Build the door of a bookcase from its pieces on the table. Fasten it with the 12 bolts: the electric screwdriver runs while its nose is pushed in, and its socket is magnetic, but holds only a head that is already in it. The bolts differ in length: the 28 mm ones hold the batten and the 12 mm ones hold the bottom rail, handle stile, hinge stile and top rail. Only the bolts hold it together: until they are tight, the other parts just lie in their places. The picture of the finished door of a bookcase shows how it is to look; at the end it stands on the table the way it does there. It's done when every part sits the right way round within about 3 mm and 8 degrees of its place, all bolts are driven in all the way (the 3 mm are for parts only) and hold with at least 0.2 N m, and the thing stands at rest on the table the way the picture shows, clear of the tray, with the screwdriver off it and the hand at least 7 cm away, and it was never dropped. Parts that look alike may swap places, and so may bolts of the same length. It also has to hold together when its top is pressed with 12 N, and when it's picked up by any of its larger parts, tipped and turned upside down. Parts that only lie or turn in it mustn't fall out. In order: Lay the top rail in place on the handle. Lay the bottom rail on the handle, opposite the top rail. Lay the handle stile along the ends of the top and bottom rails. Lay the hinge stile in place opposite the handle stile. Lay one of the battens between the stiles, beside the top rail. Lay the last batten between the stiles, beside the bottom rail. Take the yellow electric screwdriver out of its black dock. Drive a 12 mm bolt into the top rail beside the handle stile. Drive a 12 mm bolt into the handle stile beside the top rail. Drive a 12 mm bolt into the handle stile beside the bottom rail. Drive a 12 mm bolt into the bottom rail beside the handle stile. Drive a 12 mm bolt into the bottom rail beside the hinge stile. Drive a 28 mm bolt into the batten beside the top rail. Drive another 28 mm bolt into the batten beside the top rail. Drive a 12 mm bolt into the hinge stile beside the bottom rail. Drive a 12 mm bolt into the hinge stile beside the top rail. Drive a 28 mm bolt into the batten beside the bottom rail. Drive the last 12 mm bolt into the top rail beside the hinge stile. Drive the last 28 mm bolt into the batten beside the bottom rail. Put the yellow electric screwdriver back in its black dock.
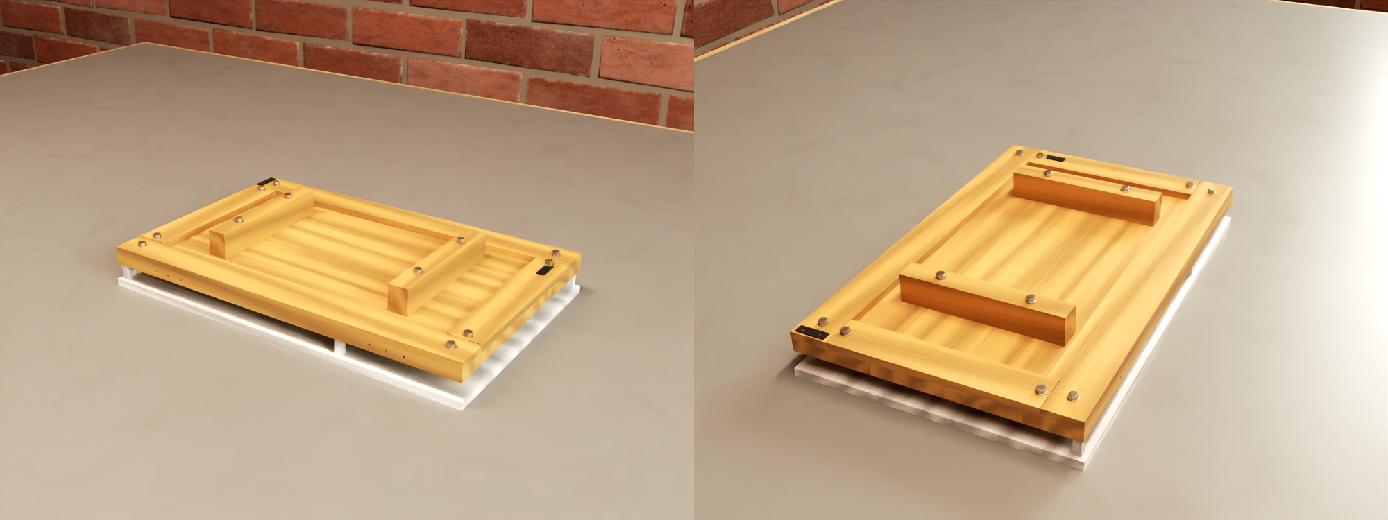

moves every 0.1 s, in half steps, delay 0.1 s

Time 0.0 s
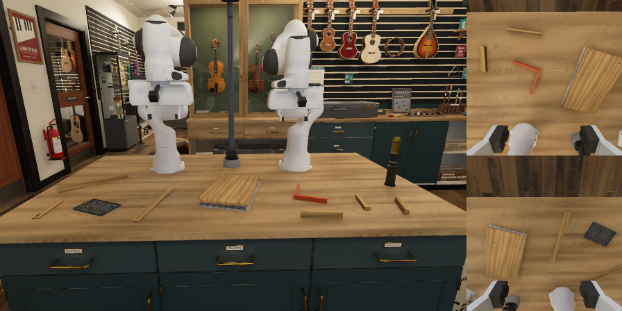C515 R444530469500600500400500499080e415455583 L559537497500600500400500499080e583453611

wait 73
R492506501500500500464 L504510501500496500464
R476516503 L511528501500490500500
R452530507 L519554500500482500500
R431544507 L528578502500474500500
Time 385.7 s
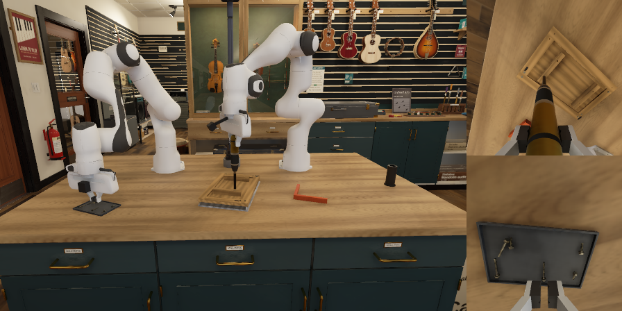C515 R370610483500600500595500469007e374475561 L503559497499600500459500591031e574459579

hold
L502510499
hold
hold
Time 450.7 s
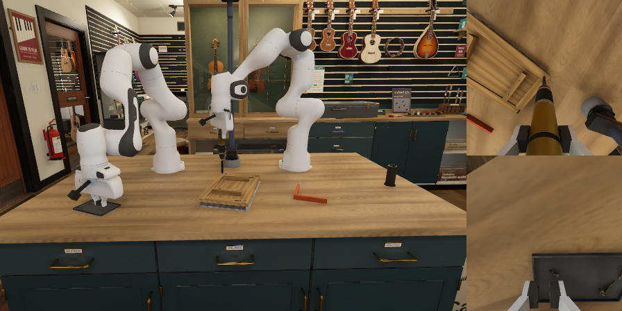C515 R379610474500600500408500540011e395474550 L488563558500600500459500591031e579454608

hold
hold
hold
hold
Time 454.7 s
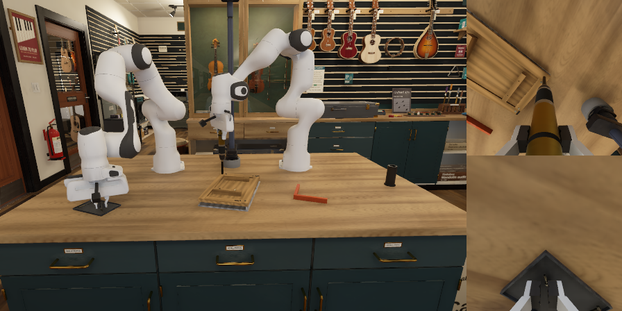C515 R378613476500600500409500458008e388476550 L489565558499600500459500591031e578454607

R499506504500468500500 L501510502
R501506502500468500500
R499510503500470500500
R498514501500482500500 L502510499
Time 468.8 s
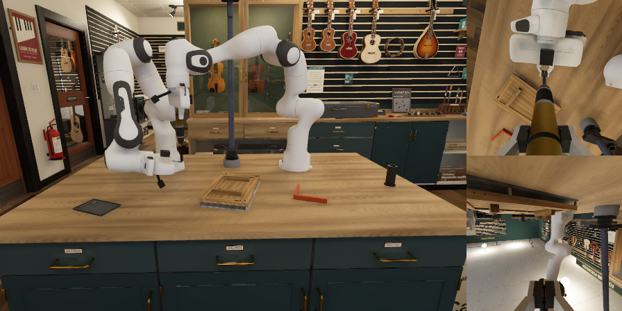C515 R447584518592517534465500594002e387470558 L448535518499600500458500591031e555469571

hold
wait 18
L500500500
L500498500
R500500500500498500514
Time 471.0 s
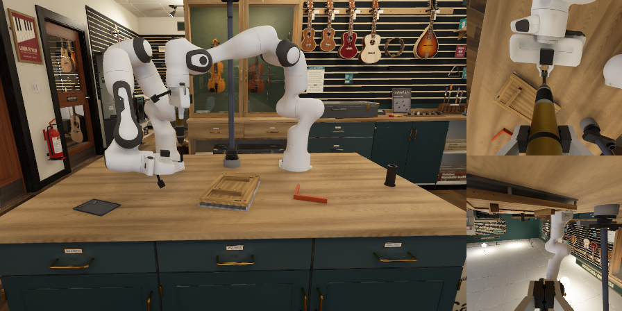C515 R447584518592517534465500594002e387470558 L448535518499600500458499591031e555469572

R500500500 L498498501
hold
hold
R491500497 L509494501
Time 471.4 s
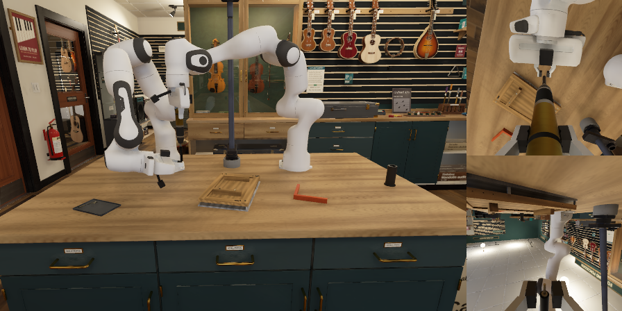C515 R448584518592517535464500593016e387470558 L447535518499600500458500591031e555469572

R474500489501502502500 L525492507
R453502483497502505500 L541494497
R437506480492500513500 L552508473
R423514476484498522500 L562524445
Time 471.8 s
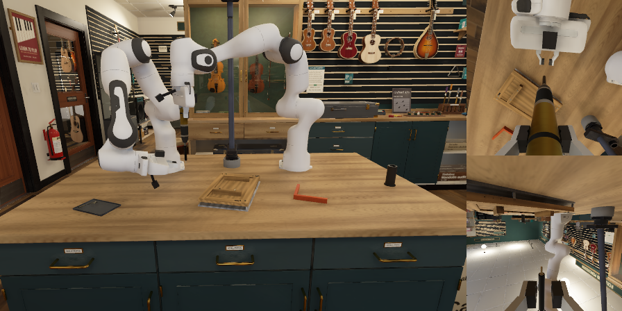C515 R438584515592522534465501594016e386470559 L455535517498600499459500591031e560465574

R412522473477496533500 L567536426
R401528473473494540493 L567538420
R399528473472494544500 L569540419
R399528473472492544500 L568540422
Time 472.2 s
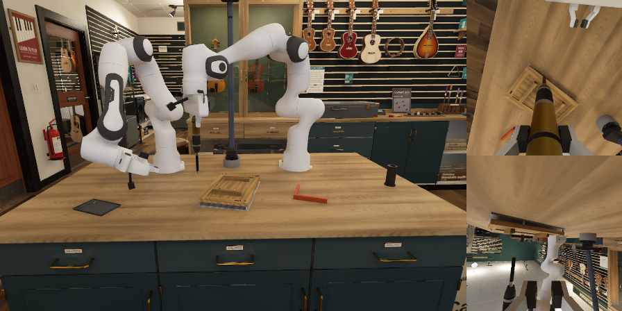C515 R418590510581551530461508592007e388466564 L470544500498600500458499591031e564465571

R401528473472492544500 L557540429
R401528471473492546500 L537542444
R401526471475490546500 L509546468
R399524471475488546500 L488540489
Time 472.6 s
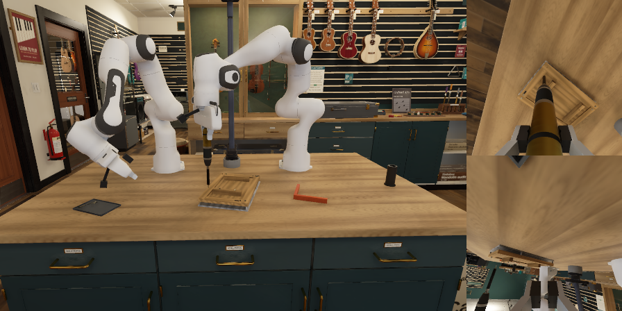C515 R394596503555581521450511586007e390464567 L477555488498600500458499591031e565468565

R399522471475488548500 L484526503
R401520473475488548500 L487510504
R401522473477488547500e493504498
R406522473479488546500
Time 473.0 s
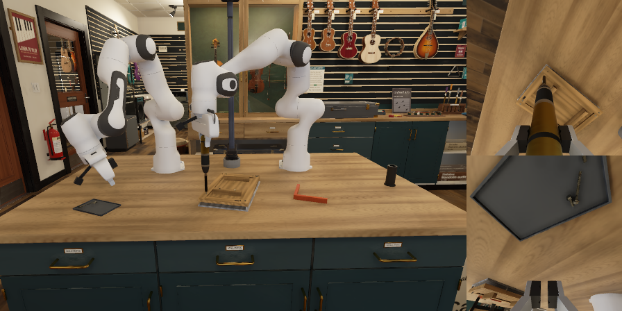C515 R375600498527596511441508580007e390464567 L475557489499600500458500591031e563470563

R414524475482490541500
R432526477486492534500
R451534484489494524500
R472534490492496515500
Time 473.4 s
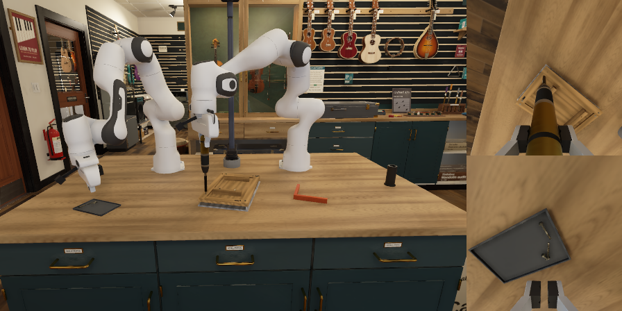C515 R359605493503600502435501576007e387468562 L475557489498600500458500591031e563470563

R489528497496498508500
R497518499
hold
hold
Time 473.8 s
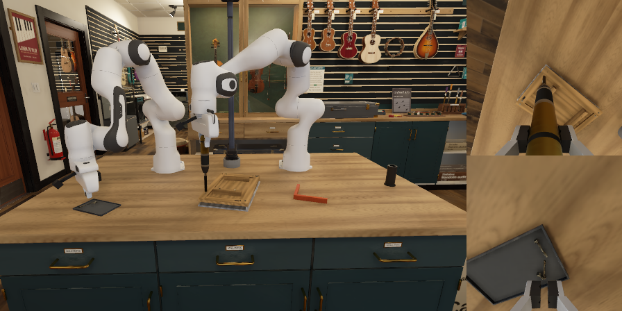C515 R358609493500600500434500575007e386470559 L475557489498600500458500591031e563470563

hold
hold
hold
hold
hold
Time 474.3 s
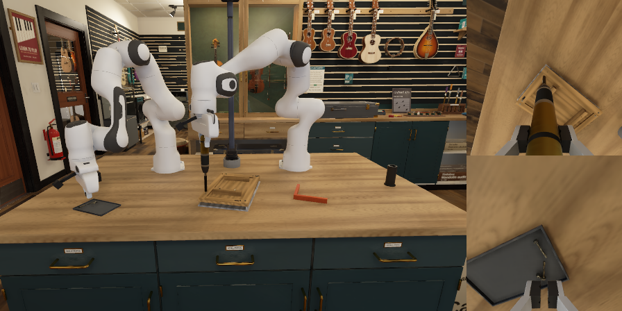C515 R358609493500600500434500575007e386470559 L475557489498600500458500591031e563470563

hold
hold
hold
hold
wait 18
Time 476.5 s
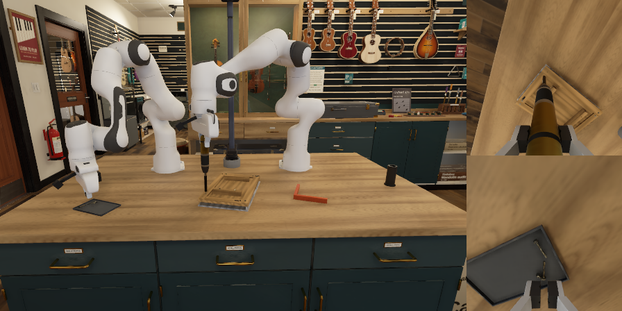C515 R358609493500600500434500575007e386470559 L475557489498600500458500591031e563470563

hold
R504504499500494500505 L494502502
R510510499500484500500 L483506507
R515516500500476500500 L480510509
R515518500500474500500 L485510507
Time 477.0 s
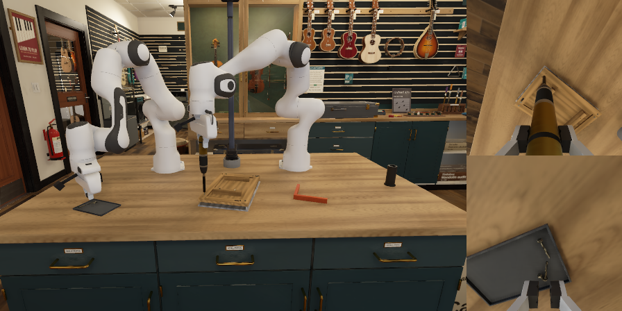C515 R360612492500600500425500566012e385471558 L472559490499600500458500591031e562471562

R512518498500480500500 L494510502
R508516498500488500500 L498506501
R504514499500494500500 L500506500
R501512502 L500504500
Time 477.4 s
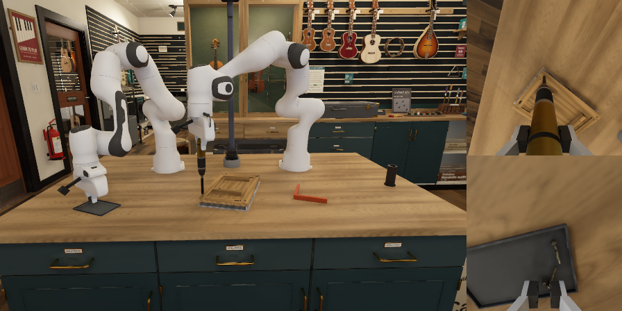C515 R361615492500600500420500560012e384473556 L472561490498600500458500591031e561472562

R500508500 L500504500
hold
R503500497
R507500496
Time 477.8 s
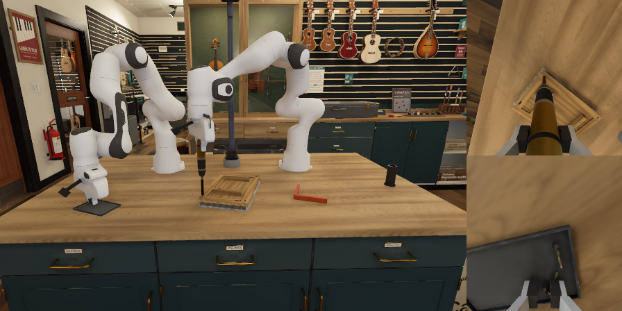C515 R362616492500600500420500560012e384474555 L472561490498600500458500591031e561472562

R510500493
R510500493
R510500493
R510500493
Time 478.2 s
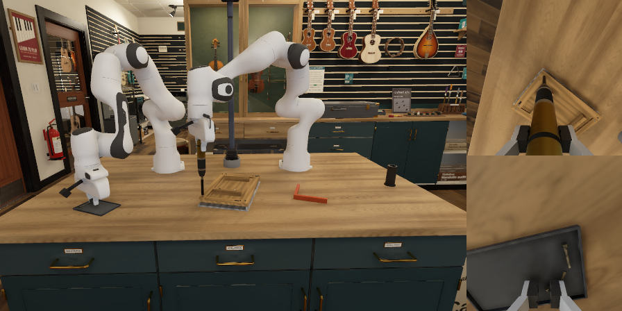C515 R364616491500600500420500560012e385474554 L472561490498600500458500591031e561472562

R512500492
R512500492
R510500493
R510500493
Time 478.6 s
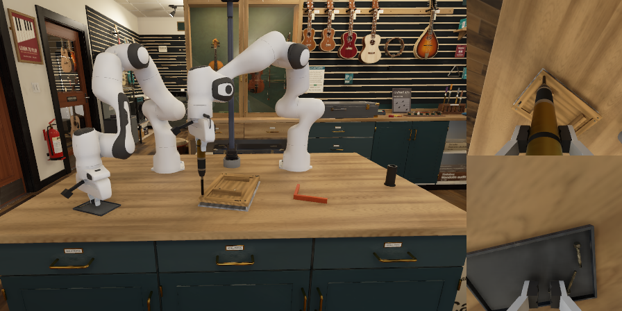C515 R366616489500600500420500560012e386474553 L472561490498600500458500591031e561472562

R508500493
hold
R500496500
R499488503
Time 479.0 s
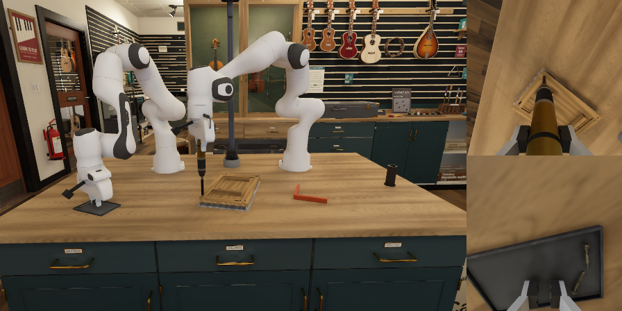C515 R367616488500600500420500560012e387474553 L472561490498600500458500591031e561472562

R489480506500508500500
R473480513500520500500
R459482517500528500500
R456482520500530500500
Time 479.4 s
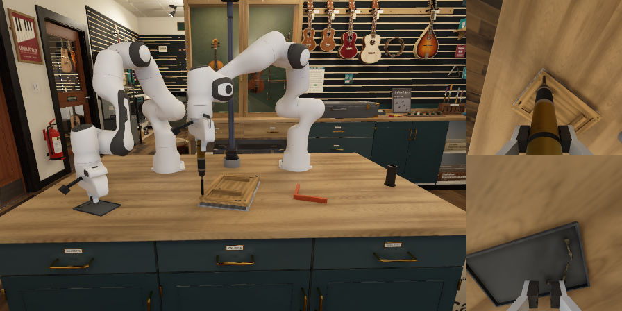C515 R361611491500600500430500571012e387471556 L472561490498600500458500591031e561472562

R465484515500524500500
R483492507500512500500
hold
hold
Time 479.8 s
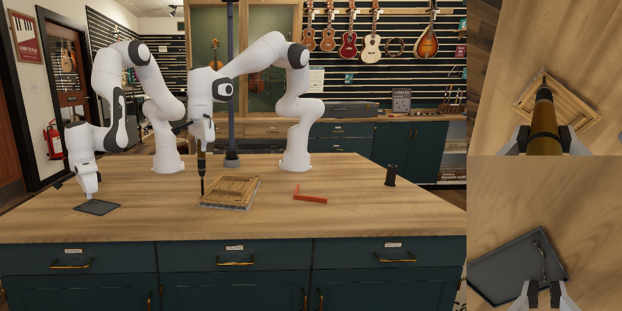C515 R358610492500600500436500577012e386470558 L472561490498600500458500591031e561472562

hold
R500500500e529500487
hold
hold
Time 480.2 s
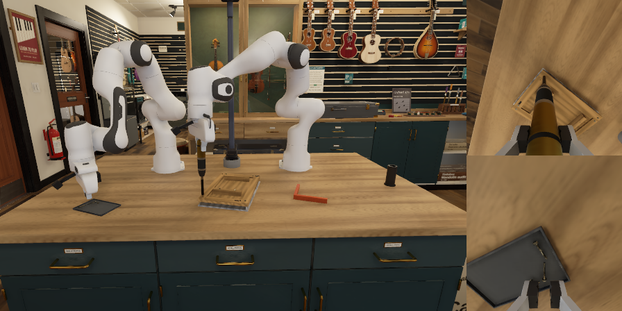C515 R357610493500600500436500577012e390470557 L472561490499600500458500591031e561472562

hold
R502500499 L500498500
hold
hold
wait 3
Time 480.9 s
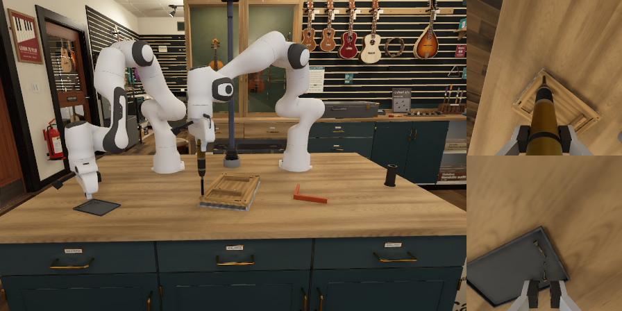C515 R358610492500600500436500577012e390470557 L472561490498600500458500591031e561472562

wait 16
L500500500
L500506500
L500510500
L500512500
L500512500
L500514500
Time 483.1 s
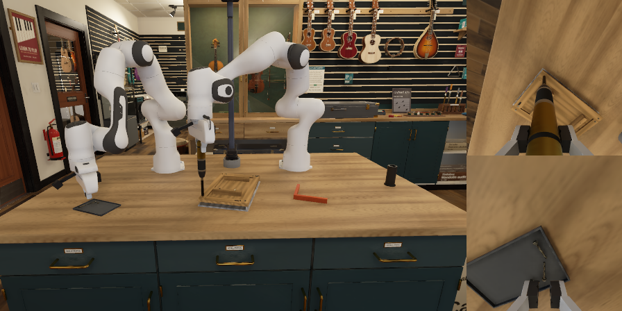C515 R358610493500600500436500577012e390470557 L472563490499600500458499591031e560472561

hold
L501510502
L503510501
L503512501
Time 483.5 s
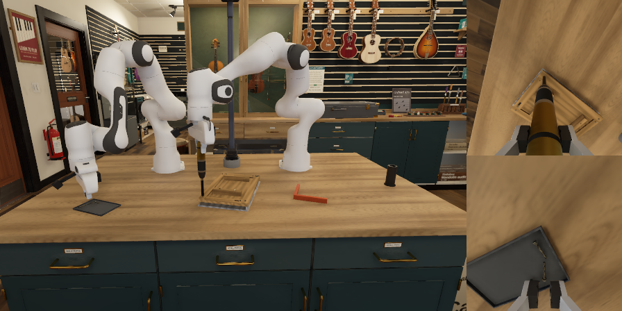C515 R358610493500600500436500577012e390470557 L472563490499600500458500591031e560472561

hold
hold
L501512502
hold
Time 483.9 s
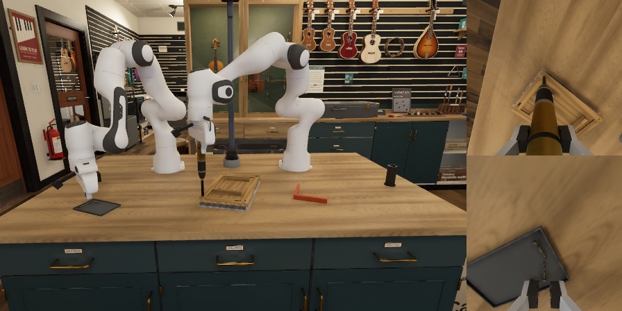C515 R358610493500600500436500577012e390470557 L472564490499600500458499591031e560472561

hold
hold
hold
hold
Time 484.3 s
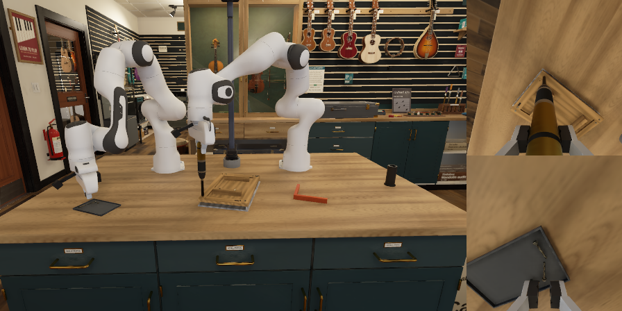C515 R358610493500600500436500577012e390470557 L472564490499600500458500591031e560472561

hold
L500512500
hold
hold
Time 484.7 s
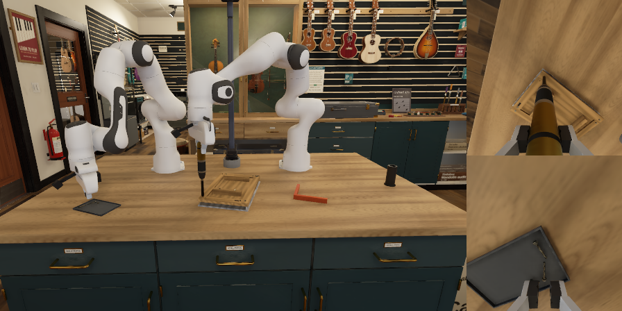C515 R358610493500600500436500577012e390470557 L471564490499600500458499591031e560473561

L503512501
hold
hold
L501512502
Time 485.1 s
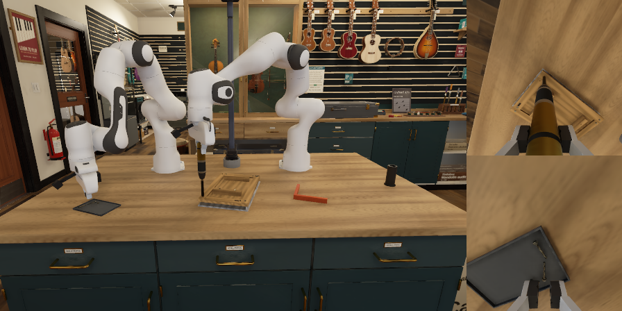C515 R358610493500600500436500577012e390470557 L472564490499600500458499591031e560472561

hold
hold
hold
hold
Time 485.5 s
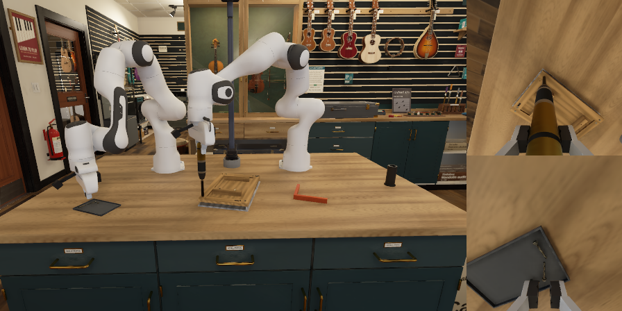C515 R358610493500600500436500577012e390470557 L472564490499600500458500591031e560472561

hold
hold
L500512500
hold
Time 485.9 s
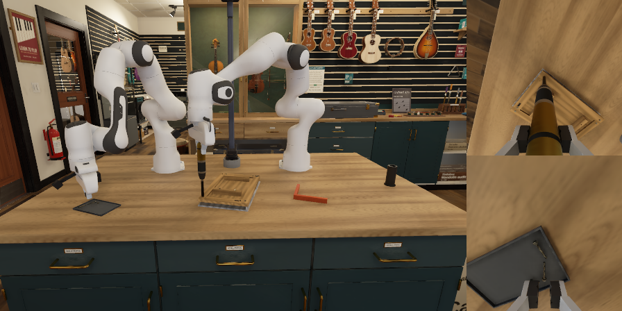C515 R358610493500600500436500577012e390470557 L472564490499600500458500591031e560473561

hold
hold
R500500500500500500496
R503508501 L503512501
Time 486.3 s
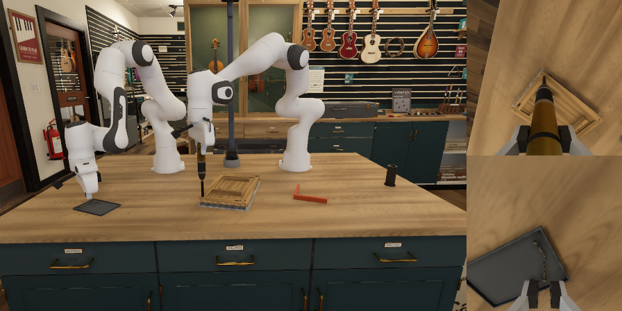C515 R358610493500600500436500577012e390470557 L471564490499600500458499591031e560473561

R506518505
R509526508
R506528506
R503524503
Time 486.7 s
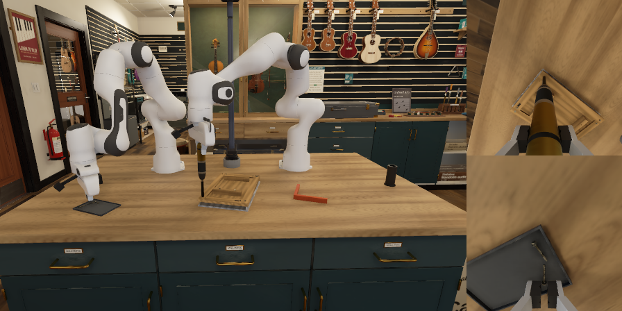C515 R359614494500600500436500577007e389472554 L472565490498600500458499591031e560473561

R501516502
R500508500
R500506500
L501512502
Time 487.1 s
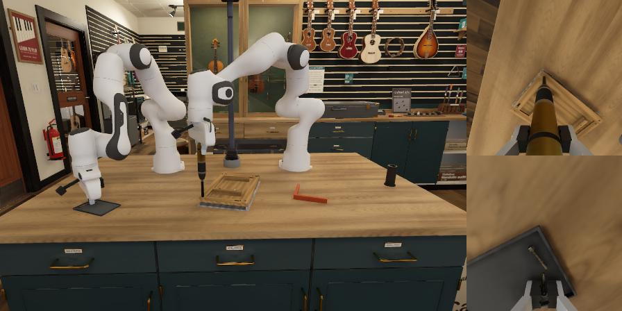C515 R359617494500600500436500577007e388474552 L472565490498600500458499591031e560473561

R500502500
hold
hold
hold
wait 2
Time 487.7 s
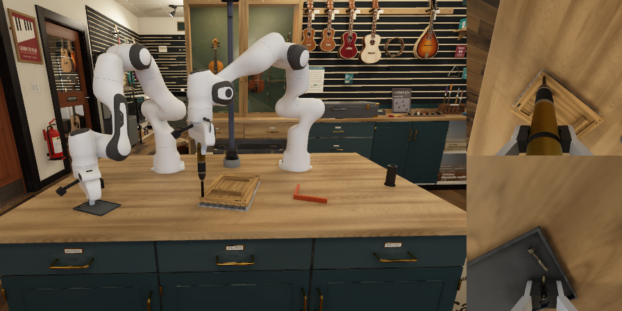C515 R359617494500600500436500577007e388474552 L472565490499600500458500591031e560473561

hold
R500500500500500500493
L502512499500492500500
L502504499500486500500
